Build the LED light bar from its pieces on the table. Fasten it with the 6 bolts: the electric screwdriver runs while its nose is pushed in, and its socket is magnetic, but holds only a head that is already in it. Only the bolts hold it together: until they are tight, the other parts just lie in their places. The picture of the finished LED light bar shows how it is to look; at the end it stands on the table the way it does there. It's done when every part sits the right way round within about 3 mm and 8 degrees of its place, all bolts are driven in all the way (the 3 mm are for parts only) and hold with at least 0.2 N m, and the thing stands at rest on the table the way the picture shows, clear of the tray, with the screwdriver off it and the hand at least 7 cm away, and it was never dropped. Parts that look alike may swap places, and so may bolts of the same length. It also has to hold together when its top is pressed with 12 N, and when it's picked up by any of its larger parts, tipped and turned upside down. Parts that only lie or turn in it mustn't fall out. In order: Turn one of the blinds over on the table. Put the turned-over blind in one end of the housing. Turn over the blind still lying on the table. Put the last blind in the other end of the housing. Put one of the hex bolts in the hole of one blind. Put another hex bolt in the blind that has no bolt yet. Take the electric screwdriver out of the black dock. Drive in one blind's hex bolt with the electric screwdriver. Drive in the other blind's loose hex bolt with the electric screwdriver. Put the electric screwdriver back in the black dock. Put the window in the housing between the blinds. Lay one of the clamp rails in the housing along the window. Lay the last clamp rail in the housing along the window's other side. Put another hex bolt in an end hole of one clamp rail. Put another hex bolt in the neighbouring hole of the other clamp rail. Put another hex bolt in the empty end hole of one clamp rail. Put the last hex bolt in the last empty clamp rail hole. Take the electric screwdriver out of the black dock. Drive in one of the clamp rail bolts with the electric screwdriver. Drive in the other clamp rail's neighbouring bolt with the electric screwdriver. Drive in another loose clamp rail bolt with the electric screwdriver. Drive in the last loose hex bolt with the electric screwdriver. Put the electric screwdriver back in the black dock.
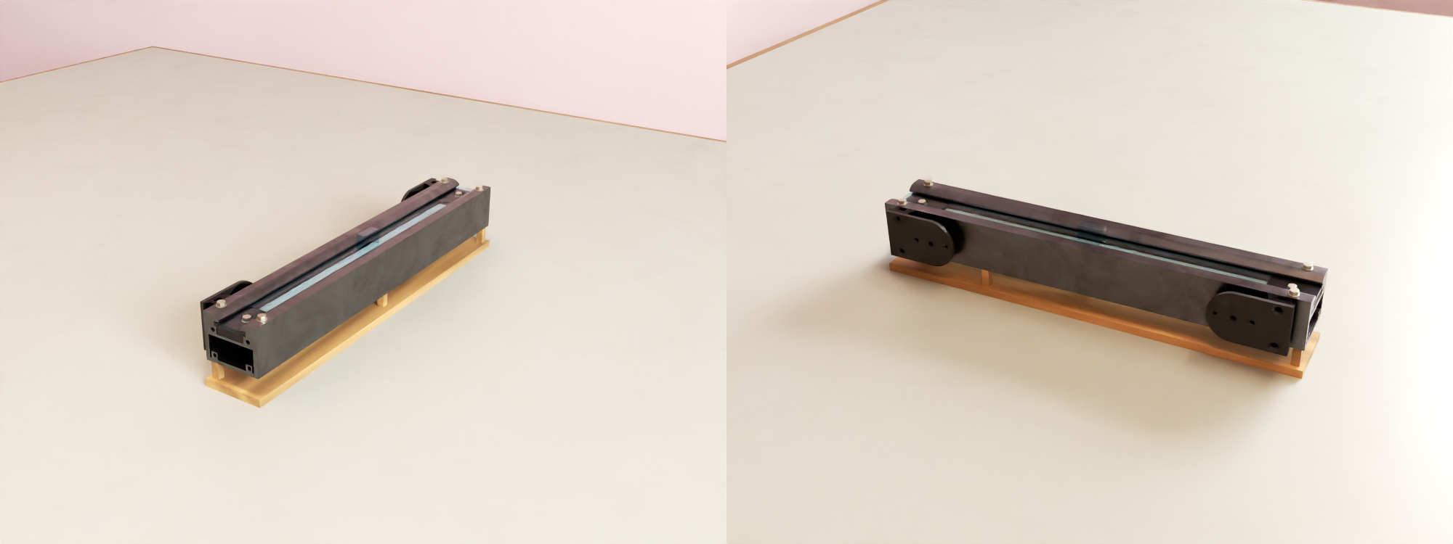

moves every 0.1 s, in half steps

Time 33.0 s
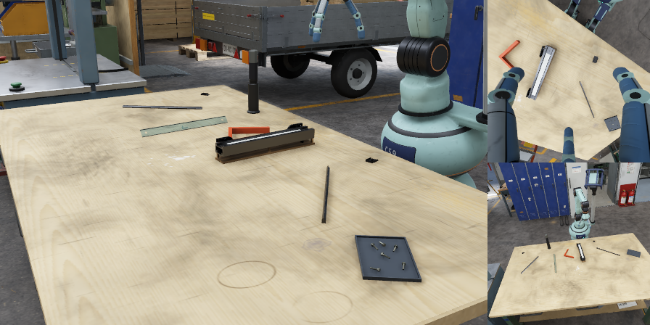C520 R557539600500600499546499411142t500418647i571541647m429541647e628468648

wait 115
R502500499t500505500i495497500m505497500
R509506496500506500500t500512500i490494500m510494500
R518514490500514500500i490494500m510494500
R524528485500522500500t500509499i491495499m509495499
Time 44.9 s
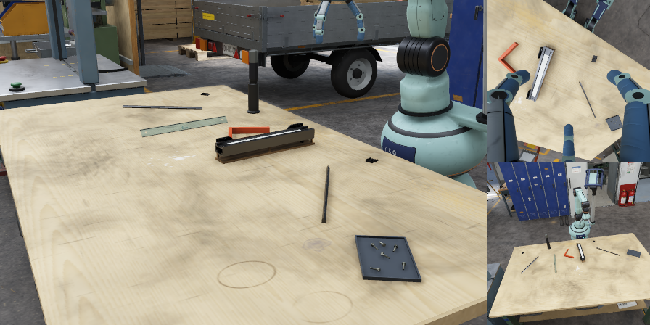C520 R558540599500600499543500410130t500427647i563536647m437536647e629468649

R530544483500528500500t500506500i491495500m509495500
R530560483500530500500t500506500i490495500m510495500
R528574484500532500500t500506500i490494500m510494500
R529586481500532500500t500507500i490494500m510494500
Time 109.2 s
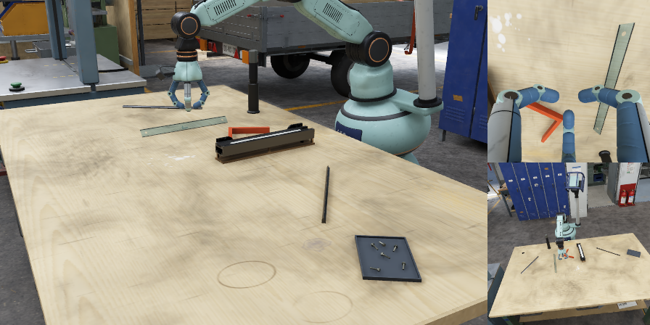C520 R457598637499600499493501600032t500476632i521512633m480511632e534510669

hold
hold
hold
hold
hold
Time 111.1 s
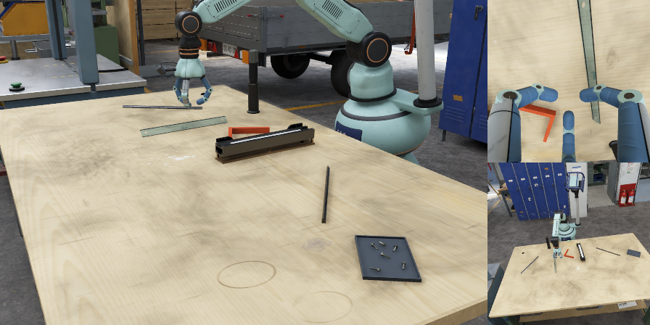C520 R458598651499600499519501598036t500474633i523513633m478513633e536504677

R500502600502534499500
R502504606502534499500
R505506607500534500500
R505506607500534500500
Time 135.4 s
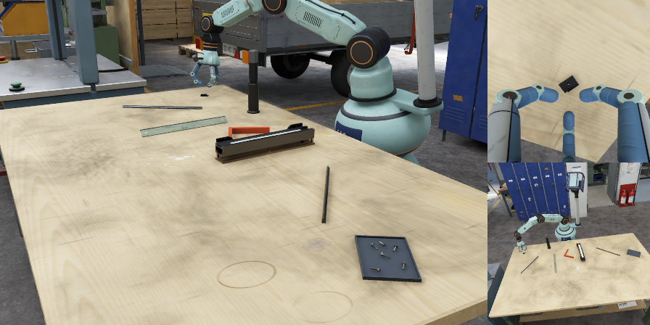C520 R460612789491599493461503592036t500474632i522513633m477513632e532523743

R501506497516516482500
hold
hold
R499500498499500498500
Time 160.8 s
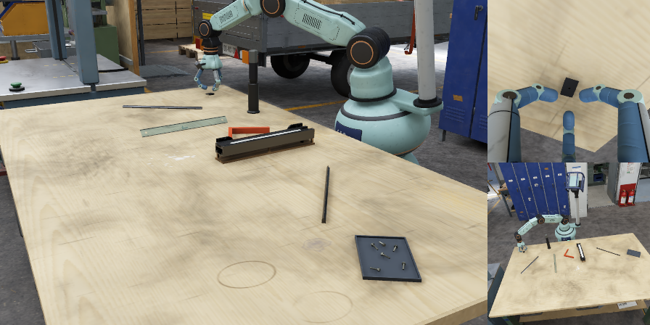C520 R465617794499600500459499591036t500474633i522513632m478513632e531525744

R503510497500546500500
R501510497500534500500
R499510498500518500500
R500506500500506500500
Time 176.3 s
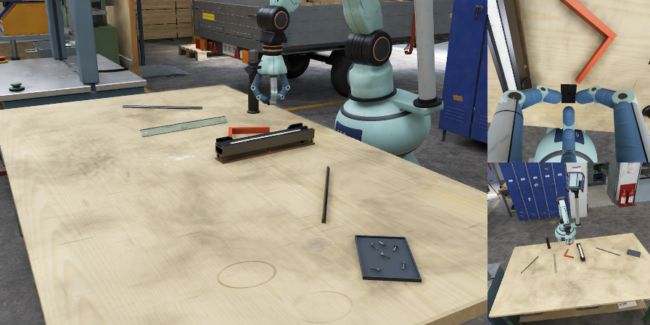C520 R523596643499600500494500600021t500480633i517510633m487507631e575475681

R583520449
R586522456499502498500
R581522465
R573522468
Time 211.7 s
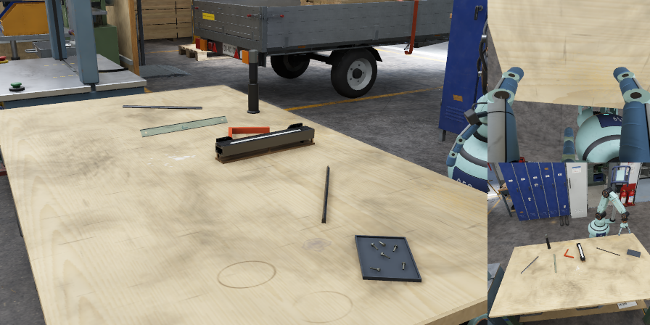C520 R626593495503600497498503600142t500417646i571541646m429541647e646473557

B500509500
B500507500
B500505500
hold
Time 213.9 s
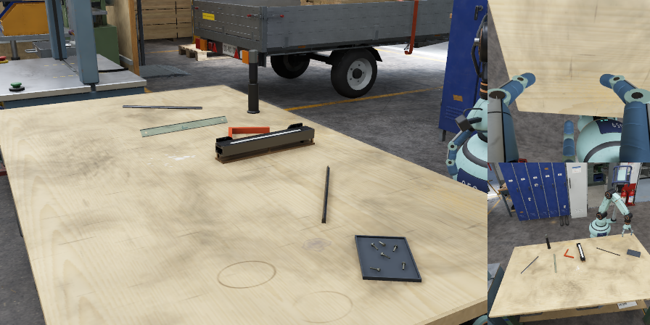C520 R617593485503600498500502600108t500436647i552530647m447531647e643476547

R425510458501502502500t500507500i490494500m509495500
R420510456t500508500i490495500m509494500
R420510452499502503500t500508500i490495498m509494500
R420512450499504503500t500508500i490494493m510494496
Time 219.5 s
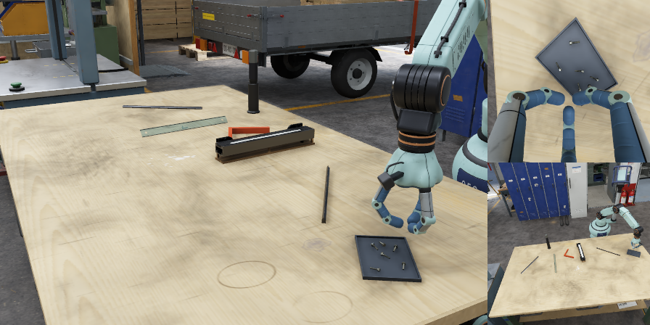C520 R572608454500600500470500595015t500485632i513507632m487508632e619508519

R490528476498448501500
R494526481498448501500
R496522486500456500500
R498518490500468500500
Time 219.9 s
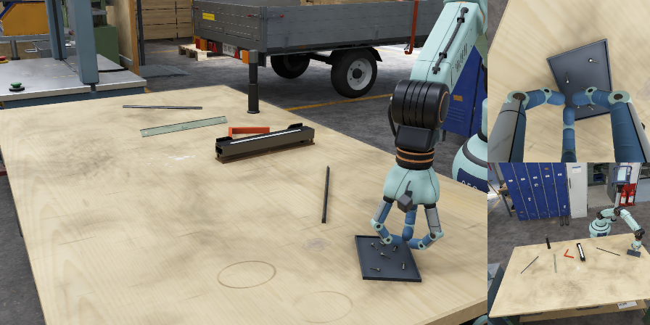C520 R570613451500600500441500580015t500485632i513507632m487508632e617515515

R498510494498482501500
hold
hold
hold
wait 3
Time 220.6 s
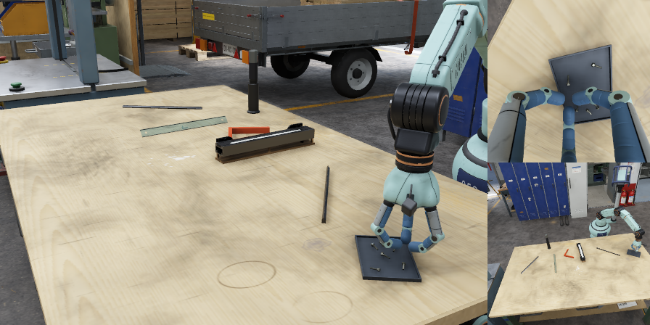C520 R570614450500600499434501575015t500485632i513507632m487508632e617516515

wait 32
R498502496
R499506492
R498510490
R497514488
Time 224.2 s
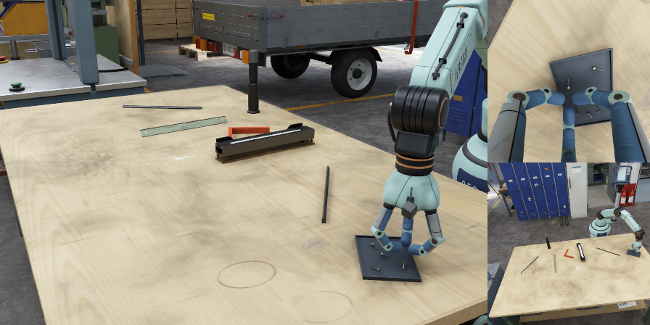C520 R570615449500600499434501576015t500485632i513507632m487508632e616517514

R496516486
R497518488
R499514492
hold
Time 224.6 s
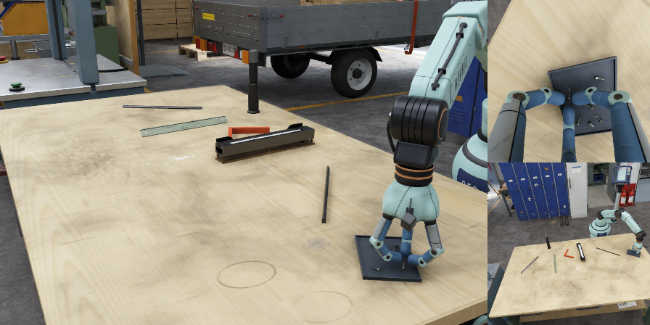C520 R569618446500600499434501576015t500485632i513507632m487508632e616521511

R500502500500500500500
hold
R500500500
hold
R500504500
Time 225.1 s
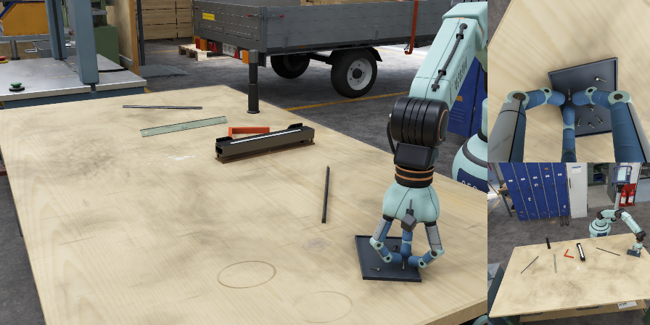C520 R569619446500600499434501576015t500485632i513507632m487508632e616522511

R500510500
R500512500
R499508498
R499506498
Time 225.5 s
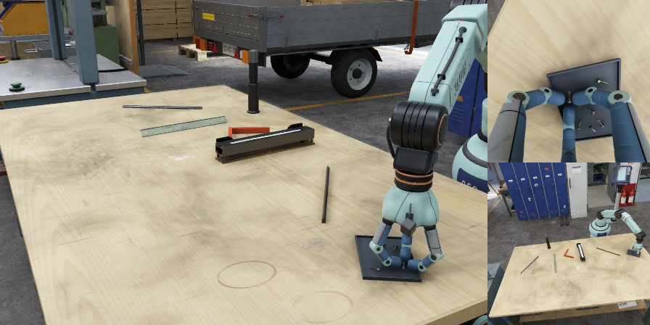C520 R569620446500600499434501576014t500485632i513507632m487508632e615523511

R500506500
hold
R500500500
hold
R500500500t500499501
hold
Rt500499501
hold
Rt500504501i496498500m504498500
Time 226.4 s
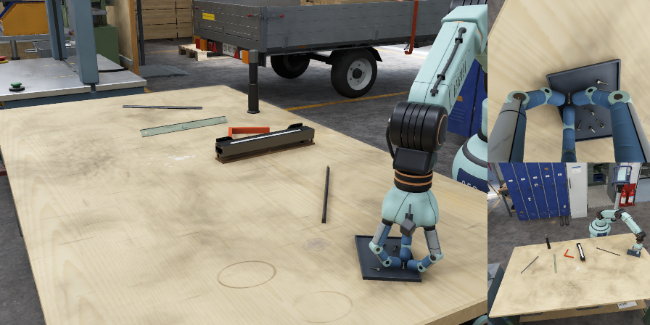C520 R569621446500600499434501576014t500485632i513507632m487508632e615523511

hold
Rt500505500i496498500m504497500
Rt500505500i496498500m504497500
Rt500505500i496498500m504497500
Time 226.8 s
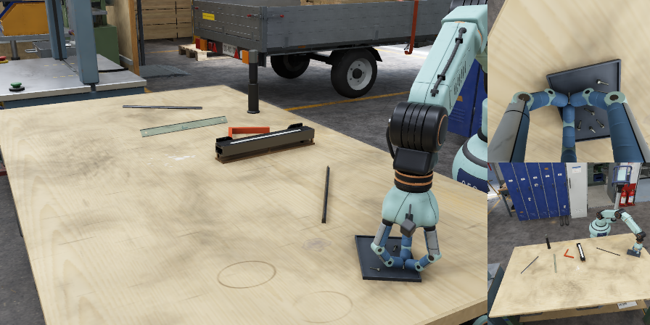C520 R569621446500600499434501576004t500491633i509505632m491505633e615523511

Rt500505500i496498500m504498500
Rt500501499i498499499m502499499
R500502500t500501498i497499497m503498497
hold
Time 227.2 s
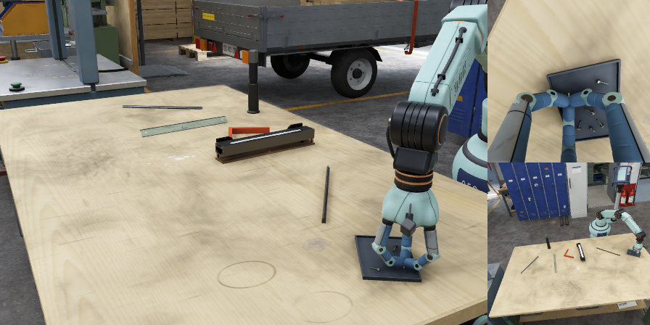C520 R569620446500600499434501576001t500493633i508504633m492504633e615523511

Rm503499497
Ri498499498
hold
R500502500
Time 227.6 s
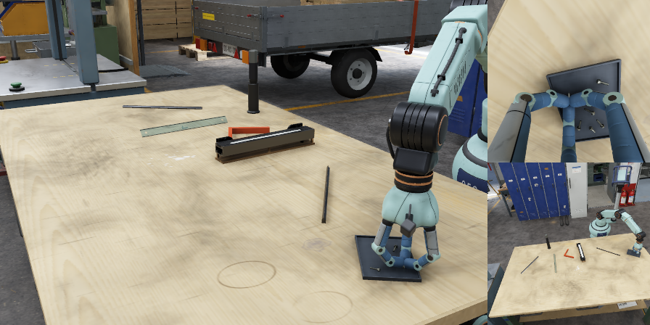C520 R569621446500600499434501576001t500493632i508504632m493504632e615523511

Rm502499499
hold
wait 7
R500500500
R500498500
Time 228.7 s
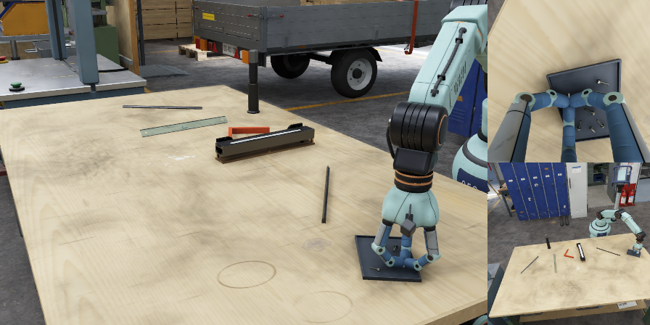C520 R569621446500600499434501576001t500493632i508504632m493504632e615523511

R500496500
R500492500
R500490500
R499488503
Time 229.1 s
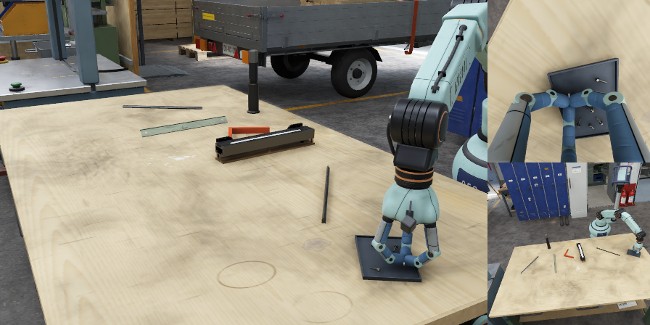C520 R569619446500600499434501576001t500492632i508504632m493504632e616522511

R499488498500498500500
R498488490500492500500
R498488479500484500500
R497490473500478500500
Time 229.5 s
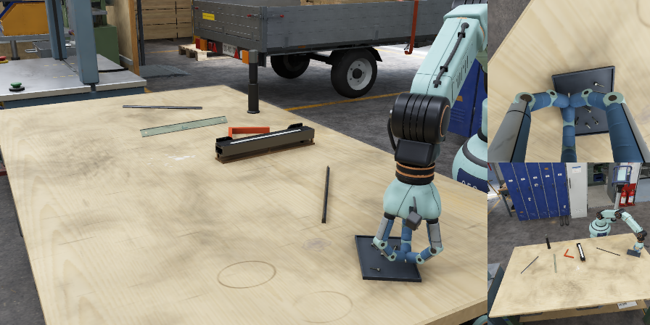C520 R569616443500600499428501570001t500492632i508504632m493504632e616523510

R498492475500476500500
R498498479500478500500i497498498
R499504487500484500500
hold
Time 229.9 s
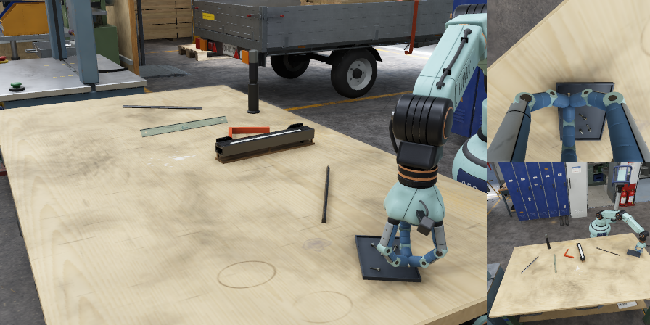C520 R568616439500600499419500559001t500492632i508504632m493504632e616528508

R501500497
hold
hold
Rm501499499
hold
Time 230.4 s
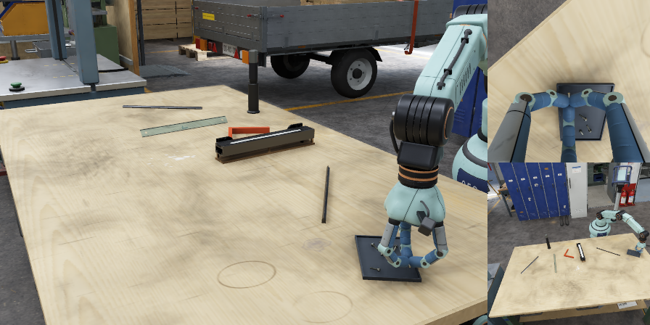C520 R568616439500600499419500559001t500492632i508504632m493504632e616528508

hold
hold
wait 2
Rm501499500
hold
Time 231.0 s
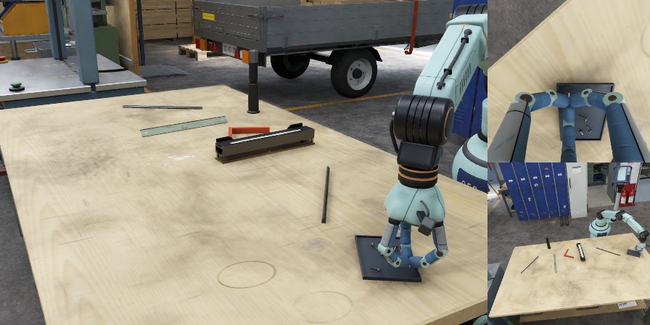C520 R568616439500600499419500559001t500492632i508504632m492504632e616528508

hold
hold
hold
hold
R499502498
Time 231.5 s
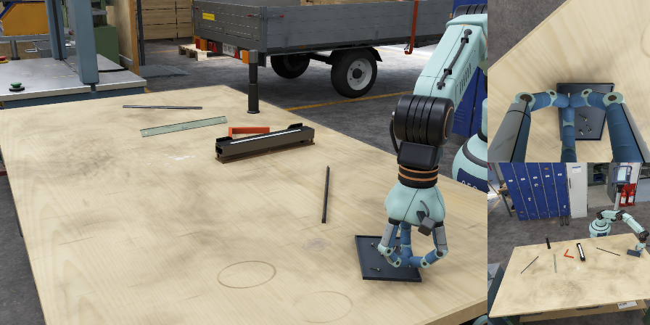C520 R568616439500600499419500559001t500492632i508504632m492504632e616528508

R499504494
R500506489
R501506487
R499506487
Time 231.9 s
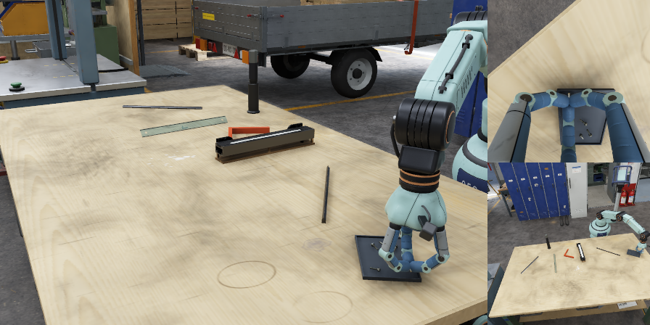C520 R568617437500600499419500559001t500492632i508504632m492504632e616531506

R498508490
R499508492
R500508496
R502508499
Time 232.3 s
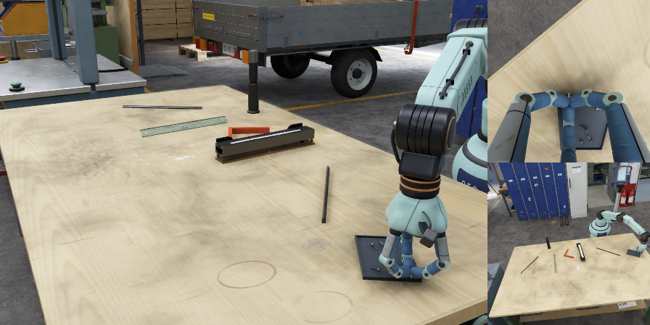C520 R568619435500600499419500559001t500492632i508504632m492504632e616534505

R502506499
R500504500
hold
R500502500
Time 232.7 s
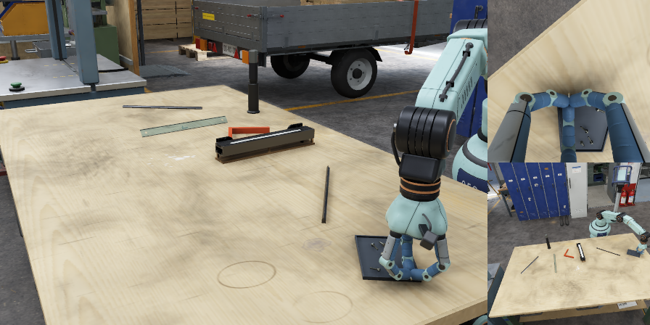C520 R568620435500600499419500559001t500492632i508504632m492504632e616535505

R500502500
hold
hold
Rm501500500
hold
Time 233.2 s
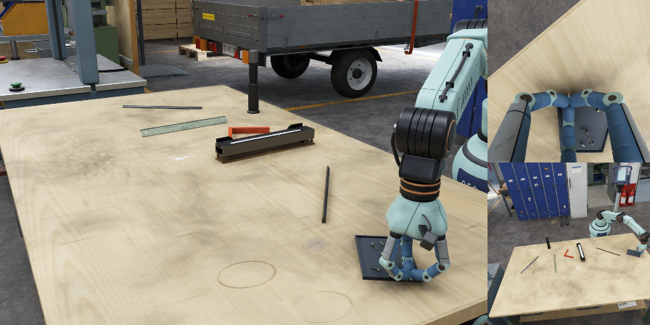C520 R568620435500600499419500559001t500492632i508504632m492504632e616535505

Ri497498497
hold
R499496498
R499494498m502500499
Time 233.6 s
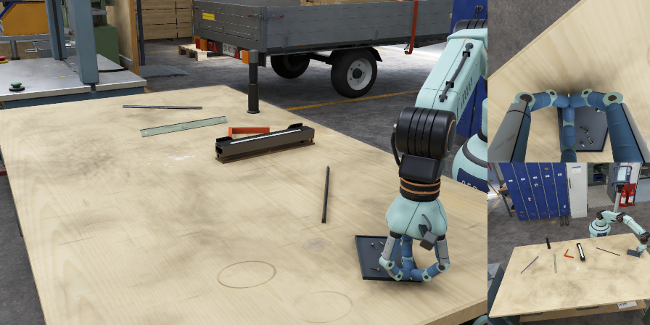C520 R568620435500600499419500559001t500492632i508504632m492504632e616535505

R499496498
R501496497
R502500499
R500504500
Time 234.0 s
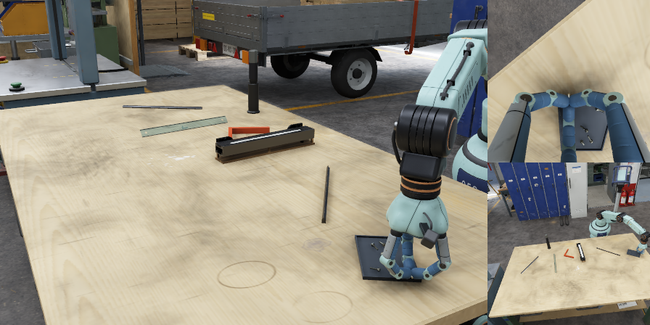C520 R569619435500600499419500559001t500492632i508504632m492504632e616535505

R500506500
hold
hold
hold
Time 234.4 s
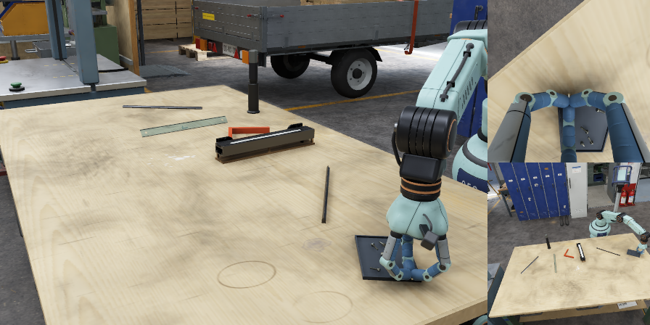C520 R568619435500600499419500559001t500492632i508504632m492504632e616535505

R500502500
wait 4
Rt500501500i499499499m501500500
Rt500500501i499500500m501500500
Rt500498500i502501500m498501500
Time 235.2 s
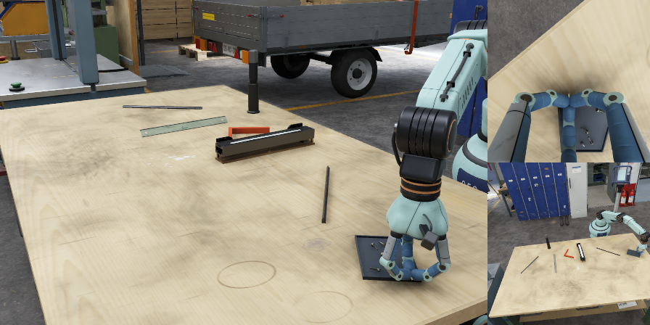C520 R569619435500600499419500559001t500492633i508504632m493505632e616535505

Rt500496500i503502500m497502500
hold
Rt500497500i501501500m498501500
hold
